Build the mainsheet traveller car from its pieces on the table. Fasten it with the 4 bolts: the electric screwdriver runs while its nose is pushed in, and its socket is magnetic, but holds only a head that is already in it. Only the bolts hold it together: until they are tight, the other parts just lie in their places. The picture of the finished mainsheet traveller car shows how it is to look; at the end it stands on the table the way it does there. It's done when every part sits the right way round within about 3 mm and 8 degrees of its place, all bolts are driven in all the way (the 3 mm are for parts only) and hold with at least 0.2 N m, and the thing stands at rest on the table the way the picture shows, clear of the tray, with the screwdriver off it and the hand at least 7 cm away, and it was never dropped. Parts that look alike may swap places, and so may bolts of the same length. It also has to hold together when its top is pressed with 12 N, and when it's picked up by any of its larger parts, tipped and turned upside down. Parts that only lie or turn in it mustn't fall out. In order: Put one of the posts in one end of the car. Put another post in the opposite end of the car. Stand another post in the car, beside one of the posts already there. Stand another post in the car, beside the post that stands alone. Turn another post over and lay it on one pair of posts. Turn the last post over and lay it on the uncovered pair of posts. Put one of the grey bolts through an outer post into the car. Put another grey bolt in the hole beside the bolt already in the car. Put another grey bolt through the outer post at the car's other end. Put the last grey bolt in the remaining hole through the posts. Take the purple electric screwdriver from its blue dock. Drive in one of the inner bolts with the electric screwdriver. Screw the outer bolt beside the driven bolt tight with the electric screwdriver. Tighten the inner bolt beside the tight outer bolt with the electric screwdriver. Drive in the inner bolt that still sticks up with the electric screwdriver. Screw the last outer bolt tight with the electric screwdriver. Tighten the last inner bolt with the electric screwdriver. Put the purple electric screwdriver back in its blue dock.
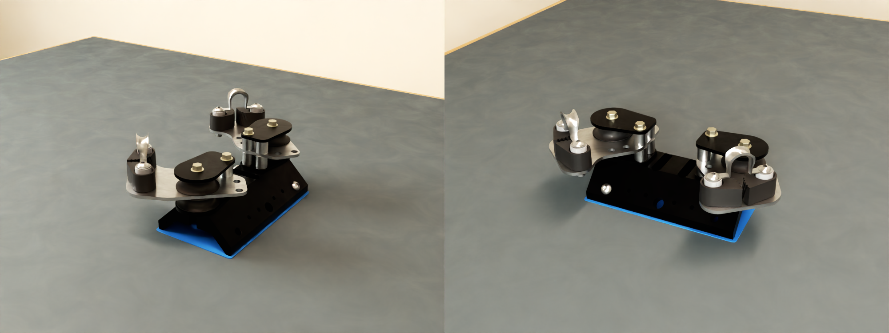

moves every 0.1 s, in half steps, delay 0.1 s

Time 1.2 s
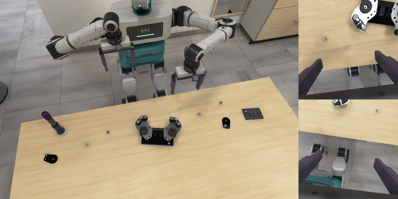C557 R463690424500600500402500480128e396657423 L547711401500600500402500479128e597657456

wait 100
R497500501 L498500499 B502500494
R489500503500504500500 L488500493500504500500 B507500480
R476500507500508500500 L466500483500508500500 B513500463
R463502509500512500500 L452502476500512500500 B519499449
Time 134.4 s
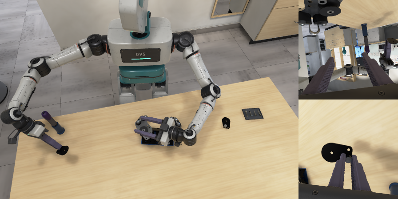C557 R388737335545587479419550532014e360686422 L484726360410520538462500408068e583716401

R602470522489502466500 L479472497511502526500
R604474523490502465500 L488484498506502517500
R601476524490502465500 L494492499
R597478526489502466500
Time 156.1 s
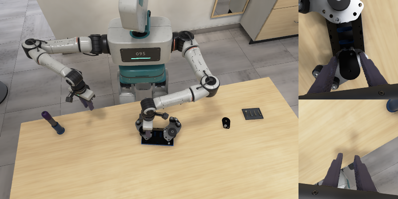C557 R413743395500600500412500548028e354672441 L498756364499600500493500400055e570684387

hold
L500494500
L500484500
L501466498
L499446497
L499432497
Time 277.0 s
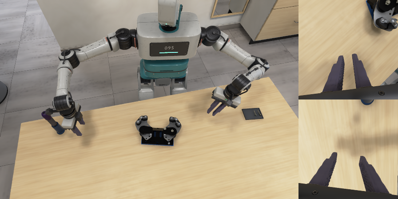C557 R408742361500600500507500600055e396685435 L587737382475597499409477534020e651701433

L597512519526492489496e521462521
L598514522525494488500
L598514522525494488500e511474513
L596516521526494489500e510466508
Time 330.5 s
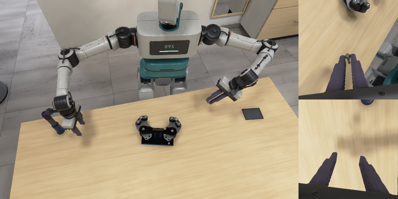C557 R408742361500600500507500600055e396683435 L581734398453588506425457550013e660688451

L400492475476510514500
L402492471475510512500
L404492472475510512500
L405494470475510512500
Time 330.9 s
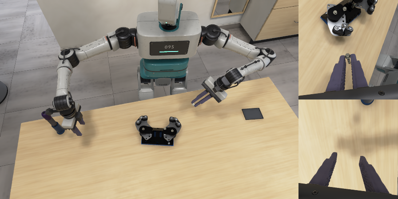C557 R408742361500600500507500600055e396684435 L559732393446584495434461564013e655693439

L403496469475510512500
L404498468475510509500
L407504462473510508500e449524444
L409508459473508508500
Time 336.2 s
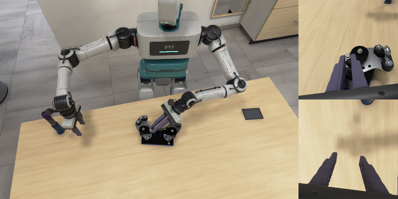C557 R408742361500600500507500600055e396684435 L502748361429561464454500589013e620716412

L501502503
L501504503
L499504502
L496502498
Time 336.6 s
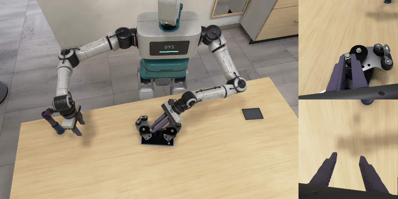C557 R408742361500600500507500600055e396684435 L503749362429561464454500589013e620716413

L496502498
L496502498
L498502499
L501502498
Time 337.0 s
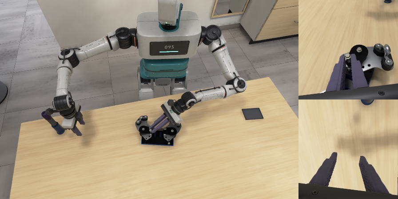C557 R408742361500600500507500600055e396684435 L502749361429561464454500589013e620717412

L503504499
L504504500
L504502500
L504502502
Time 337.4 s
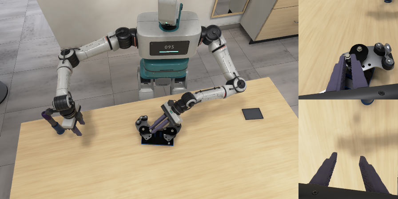C557 R408742361500600500507500600055e396684435 L502750361429561464454500589013e620717413

L500504504
L496504503
L496502500
L498502499
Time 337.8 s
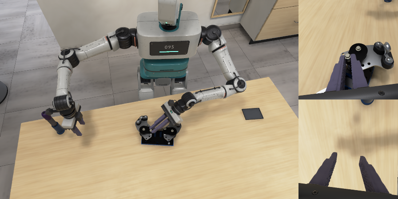C557 R408742361500600500507500600055e396684435 L503751362429561464454500589013e620717413

L501502498
L501504498
hold
L500502500
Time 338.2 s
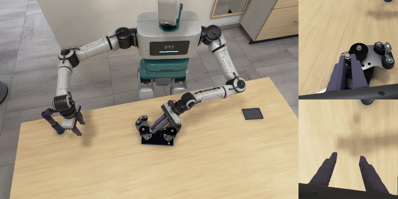C557 R408742361500600500507500600055e396684435 L502751362429561464454500589013e620717413

hold
hold
hold
Le477562533
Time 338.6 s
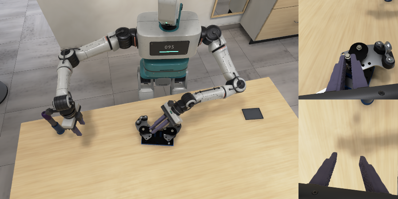C557 R408742361500600500507500600055e396684435 L502752362429561464454500589013e620718413

hold
hold
hold
hold
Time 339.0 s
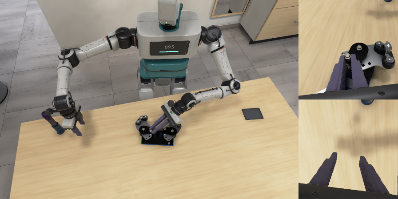C557 R408742361500600500507500600055e396684435 L502752361429561464454500589013e617725417

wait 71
L500500500500500500514
L500500500500500500507
hold
hold
hold
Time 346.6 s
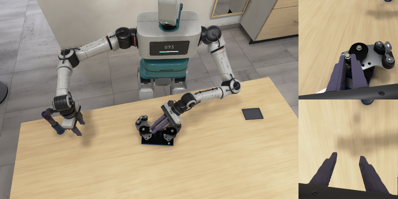C557 R408742361500600500507500600055e396684435 L502752362429561464454500589020e617725417

hold
R500498500
R496490500500504500500 L504494502
R490478501500510500503 L510488503
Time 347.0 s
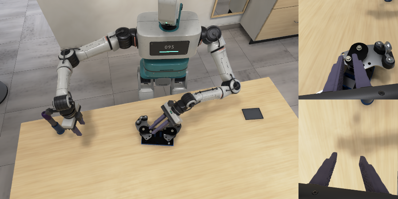C557 R407742361500600500508500600055e396684435 L502751362429561464454500589020e617725417

R480460507500516500500 L520480504501500498500
R468444512500522500505 L535474508505498496500
R457436513500530500500 L555474508510496490500
R447434514500534500507 L575478505513496484500
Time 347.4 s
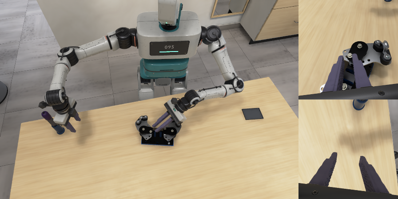C557 R402732363500600499522501598059e395682436 L509747363431563465453499588020e621723417

R437440520500534500500 L587486504516496484500
R427446524502534501500 L594492504518494480500
R422454526502534501500 L598496504519494478500
R421462527499534502500 L598496504519492478500
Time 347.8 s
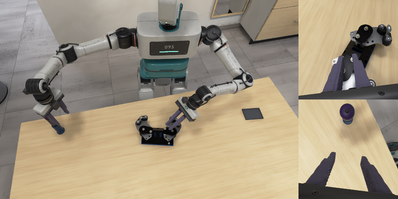C557 R387719367501600500547500588062e395678437 L528744364442576470449495586020e630714418

R418470528499534502500 L599498502517492477500
R418476524502532501500 L599498502516492479500
R429486520502528501500 L600498500516492479500
R443496517501522503500 L602498501517492477500
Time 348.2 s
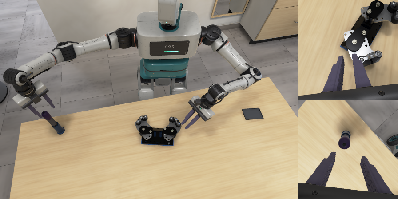C557 R369713373501600500568499574062e395675437 L550743365456587477443493582020e638706421

R461502513501514503500 L604496502517492477500
R481504506499506502500 L602496501515492476500e522464510
R493504501499502502500 L602498501515490476500
L603500504515490476500
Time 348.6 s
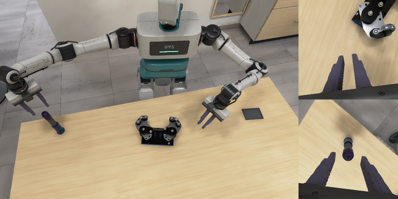C557 R362713375500600499574500567062e395674437 L573742365473595486436493577020e644699423

L601498503514490475500
L599498502514490475500
L592500503512492479500
L579502505510494482500
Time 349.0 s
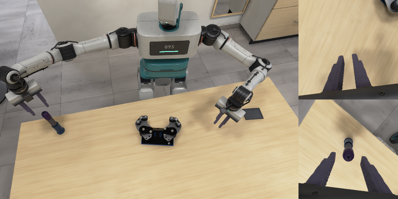C557 R362713375500600500574500567062e395674437 L595742366490599495430497571020e647694426

L558502502508494486500
L534502500503496490500
R500500500 L514500499501498494500
L504500500
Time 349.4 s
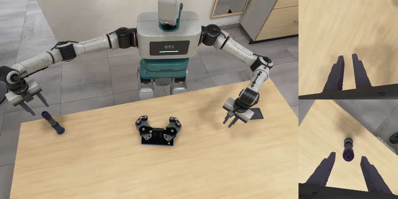C557 R362713375500600500574500567062e395674437 L606742367499600499427500569020e648693427

hold
hold
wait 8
R501502498
R501506498
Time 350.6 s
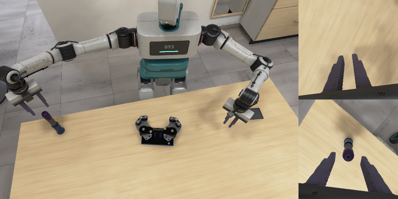C557 R362713375500600500574500567062e395674437 L606742367500600499427500569020e648693427

R502514496500500500493
R502528496
R504542497500500500486
R504556497
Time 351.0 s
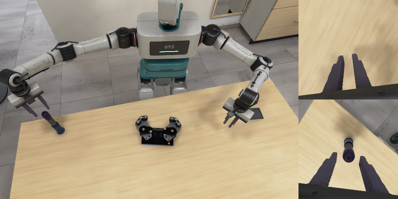C557 R363718374500600500574500567048e394675437 L606742367500600499427500569020e648693427

R501564498500500500496
R502566501
R502562501
R502554501
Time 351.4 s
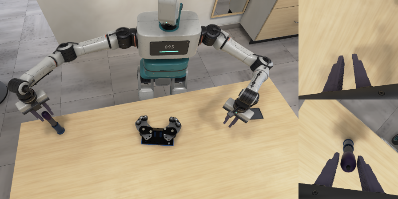C557 R363732374500600500574500567044e393680441 L606742367500600499427500569020e648693427

R503546499
R500534500
R500524500
R498514499
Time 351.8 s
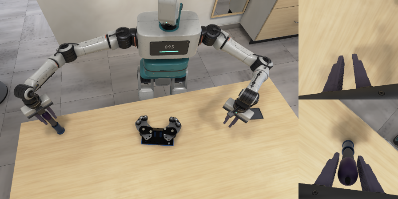C557 R364741374500600500574500567044e392682443 L606742367500600499427500568020e648693427

R498506499
hold
hold
R500500500500500500460
R500500500500500500460
R500500500500500500460
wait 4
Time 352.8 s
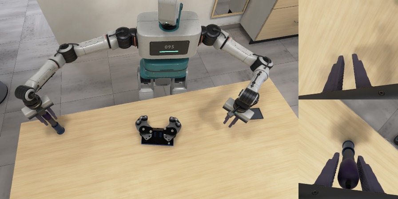C557 R363743374500600500574500567044e392683443 L606742367500600499427500568020e648693427

hold
R500500500500500500490
R500500500500500500490
R500500500500500500490
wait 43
R500498500
R500492500
R500480500
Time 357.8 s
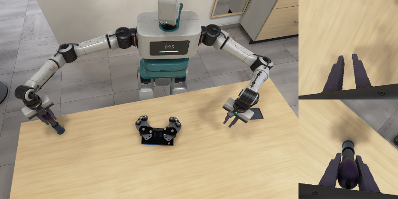C557 R363742374500600500574500567034e392683443 L606742366500600500427500568020e648693427

R500460500
R500444500
R501434498
R504428497
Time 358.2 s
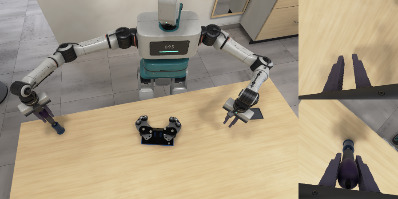C557 R363733374500600500574500567034e393681442 L606742366500600500427500568020e648693427

R510430499
R519434499
R540444497
R561456497
